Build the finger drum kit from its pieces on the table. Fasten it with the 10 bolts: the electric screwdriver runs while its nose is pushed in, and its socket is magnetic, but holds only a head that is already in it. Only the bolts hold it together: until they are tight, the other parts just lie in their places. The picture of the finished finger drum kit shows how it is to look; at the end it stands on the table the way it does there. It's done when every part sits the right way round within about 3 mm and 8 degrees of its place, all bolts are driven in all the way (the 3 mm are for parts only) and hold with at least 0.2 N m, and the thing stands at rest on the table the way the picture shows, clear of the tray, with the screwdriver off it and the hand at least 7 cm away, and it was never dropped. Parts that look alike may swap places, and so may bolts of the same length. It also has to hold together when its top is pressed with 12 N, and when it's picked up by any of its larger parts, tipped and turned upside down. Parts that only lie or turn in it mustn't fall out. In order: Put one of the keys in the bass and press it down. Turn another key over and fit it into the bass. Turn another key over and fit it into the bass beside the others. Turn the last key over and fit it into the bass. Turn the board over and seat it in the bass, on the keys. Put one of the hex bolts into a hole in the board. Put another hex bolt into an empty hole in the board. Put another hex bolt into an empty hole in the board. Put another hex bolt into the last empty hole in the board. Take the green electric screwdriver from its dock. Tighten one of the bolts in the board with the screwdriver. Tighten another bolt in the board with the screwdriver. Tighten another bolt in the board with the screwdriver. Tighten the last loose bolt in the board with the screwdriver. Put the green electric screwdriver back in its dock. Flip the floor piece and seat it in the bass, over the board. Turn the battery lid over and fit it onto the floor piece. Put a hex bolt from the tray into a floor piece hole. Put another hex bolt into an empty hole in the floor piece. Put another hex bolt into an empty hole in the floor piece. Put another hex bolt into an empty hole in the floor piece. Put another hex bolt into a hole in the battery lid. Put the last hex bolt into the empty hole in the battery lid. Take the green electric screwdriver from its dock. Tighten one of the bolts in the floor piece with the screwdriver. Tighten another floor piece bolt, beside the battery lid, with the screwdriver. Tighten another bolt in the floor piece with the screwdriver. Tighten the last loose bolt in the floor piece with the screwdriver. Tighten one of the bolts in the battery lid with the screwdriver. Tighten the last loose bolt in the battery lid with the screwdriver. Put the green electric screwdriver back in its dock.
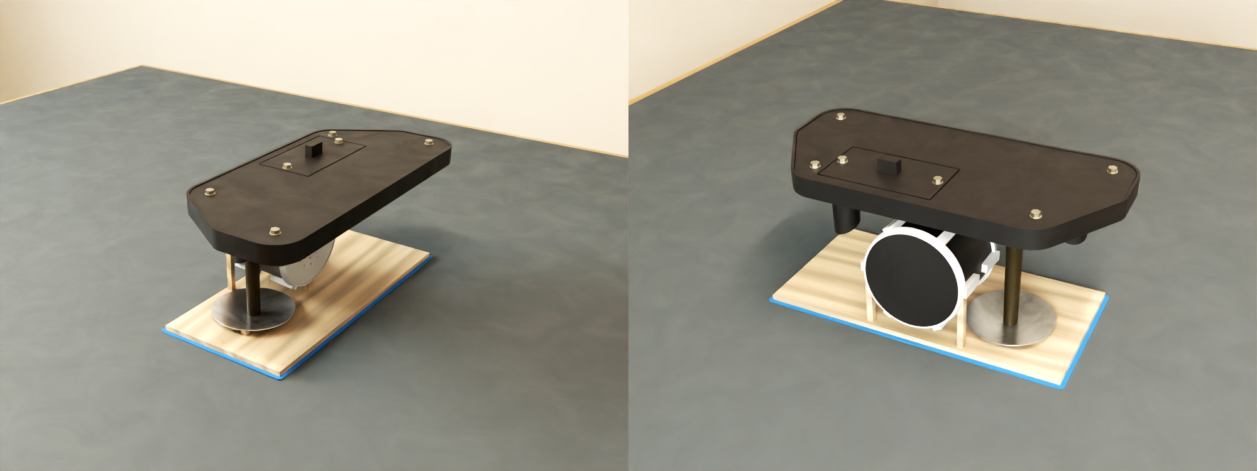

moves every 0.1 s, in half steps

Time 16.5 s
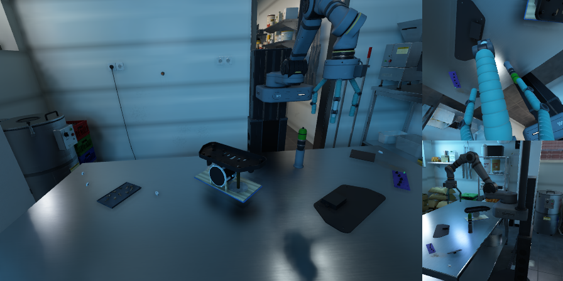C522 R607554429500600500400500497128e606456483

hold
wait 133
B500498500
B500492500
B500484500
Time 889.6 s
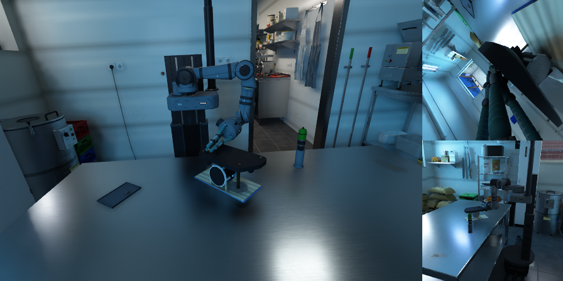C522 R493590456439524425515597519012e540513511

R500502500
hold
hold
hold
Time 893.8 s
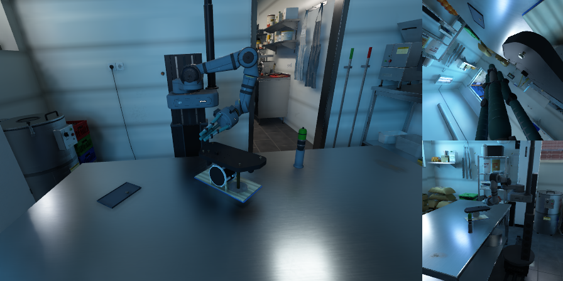C522 R486579463428530437532594509018e542498508

R451502487481566463500
R455508488479566467500
R457510488476568470500
R457514488474568470500
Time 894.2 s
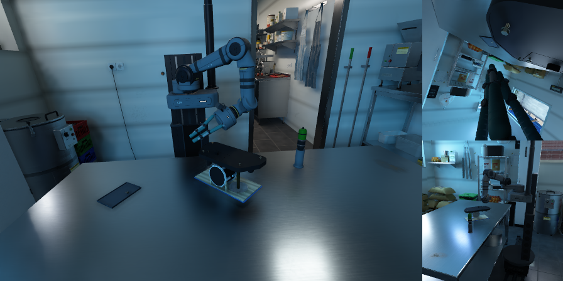C522 R475580460414544473551581471018e528490487

R459516486472568473500
R459516486471570475500
R457516488469570477500
R459516486470570479500
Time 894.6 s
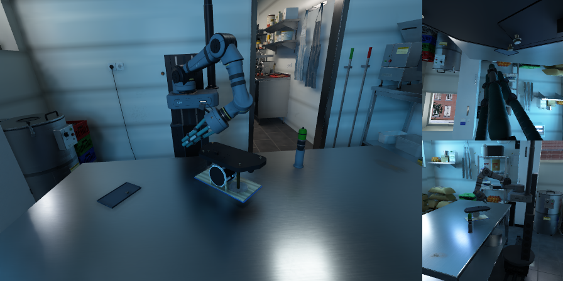C522 R466584457419558507538561430018e509487471

R459518486470572481500
R457520486470572483538
R456520484469572486500
R454520482467574488500
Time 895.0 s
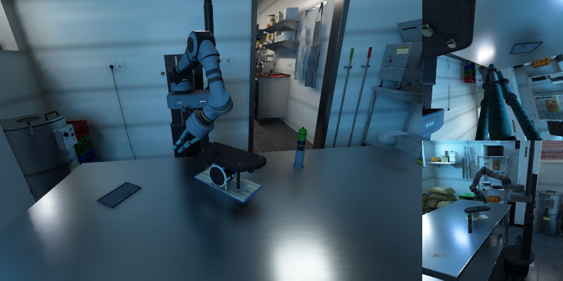C522 R457588454438572532497539408018e488486460

R451522481467576488500
R451522481469578490500
R451522477469578490500
R448522475470576492500
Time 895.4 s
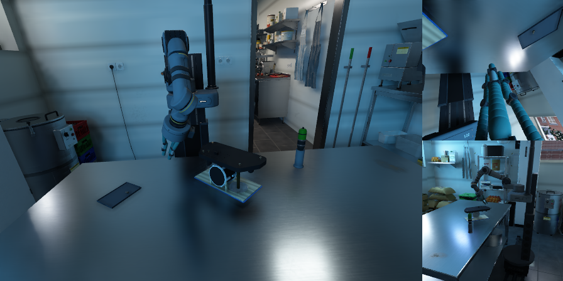C522 R446593450467585542446519418025e464485456

R446522474470578492500
R446524474470578492500
R439526471472578493500
R437528467472580493500
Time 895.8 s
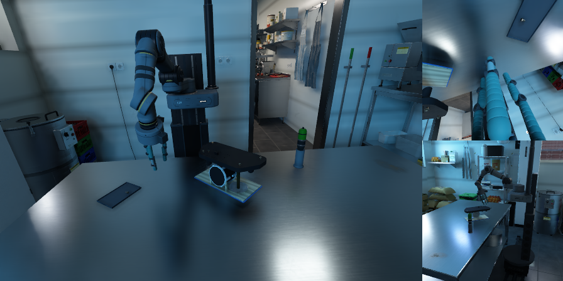C522 R434598444495594534409509460056e442484457

R432530464470580492500
R428532463472578491500
R421534462472576493500
R421536462472566493500
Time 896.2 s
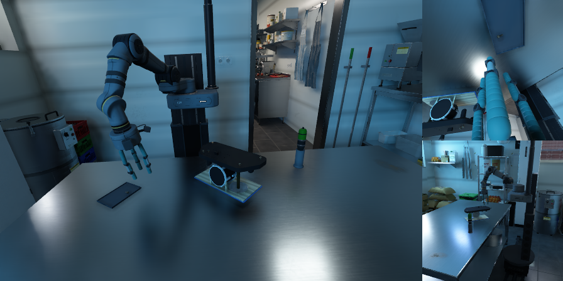C522 R418605435514598511402512517056e421486461

R430536467476554494500
R446534474481540498500
R466532482487524498500
R484528491494510499500
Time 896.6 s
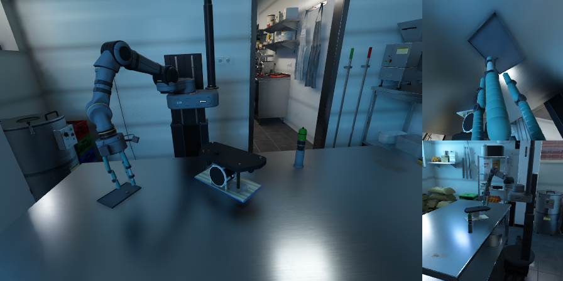C522 R406613430517598492413519546056e408491464

R495516497
hold
hold
hold
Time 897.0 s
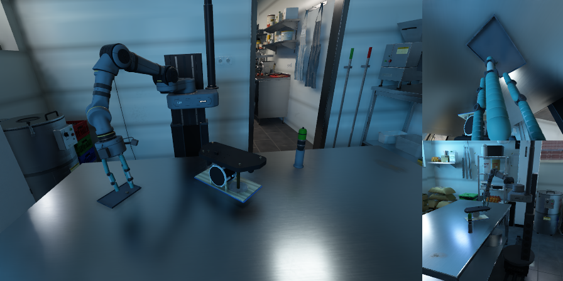C522 R405615429517598491414519546056e408493464

hold
hold
R502500500
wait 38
R500500500500500500461
R500502500
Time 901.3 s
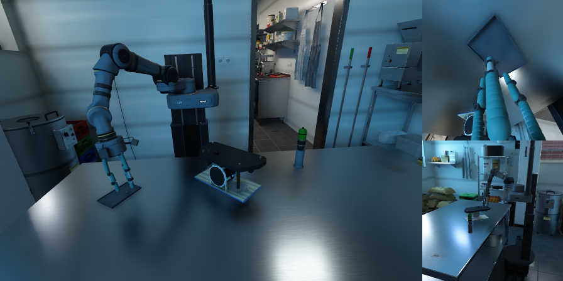C522 R405615429517598491413519546056e408493464

R502506500
R502510498500498500500
R502510498
R502508500
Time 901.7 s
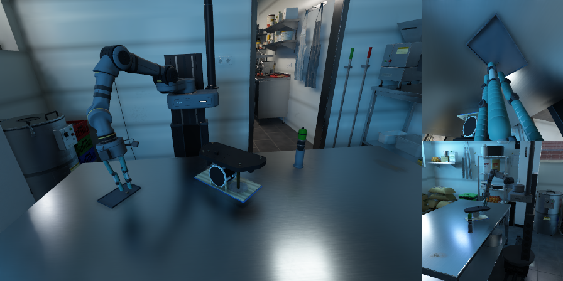C522 R405617429517598491413519545022e408494463

R500508500
R500508500500498500500
R500510500
R502510500
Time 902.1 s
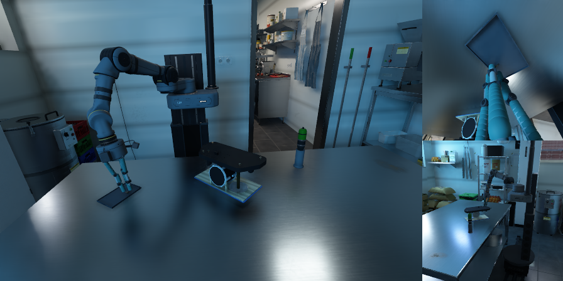C522 R406619429517598492413519544017e408496463

R502510500
R500508500
R500508500
R500508500
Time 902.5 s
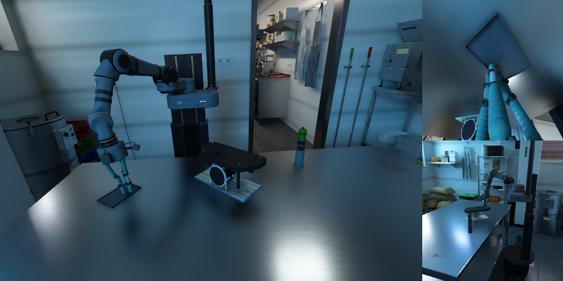C522 R406620429517598492413519545017e407498462

R500508500500498500500
R500508500
R500508500
R500508500
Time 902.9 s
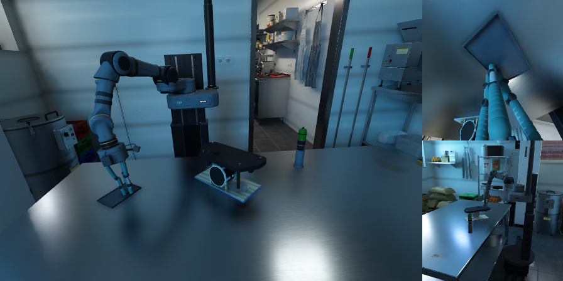C522 R406622429518598492412519544017e407499462

R500508500
R500506500
R500500500
hold
